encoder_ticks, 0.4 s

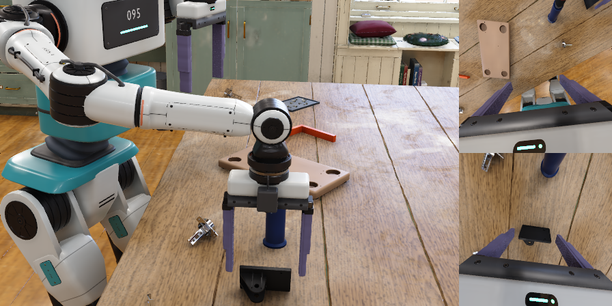R joints 81 32 -88 60 -95 84 -83, 591 -263 57, 0 1 -100, 93 37 0, 112. L joints 105 18 -76 115 -69 100 -79, 304 26 280, 0 0 -100, 0 -100 0, 128. Torso joints 330. Base. Camera 953 -1105 619, -43 83 -36, 89 46 1
2966,2411,1049,2733,965,2999,1099,112,3245,2252,1185,3353,1266,3189,1145,128,330,0,0,2048

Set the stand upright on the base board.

2954,2408,1046,2726,961,2985,1097,112,3245,2252,1184,3353,1266,3189,1145,128,330,0,0,2048
